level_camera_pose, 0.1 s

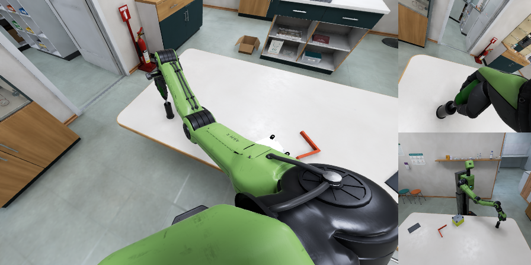R -180 492 580, 6 100 -7, -56 9 82, 27, tips 15 25 124, 25 67 126, 6 67 125, -11 43 55. Base. Head -22 56. Camera 1435, 0 83 56, 100 0 0
R455623395506600493444509582027t500500500i500500500m500500500r500500500 B500500500 E500500

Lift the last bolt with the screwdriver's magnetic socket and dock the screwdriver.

R454627396509599489444514582013t503531489i497483494m499487494 E500499
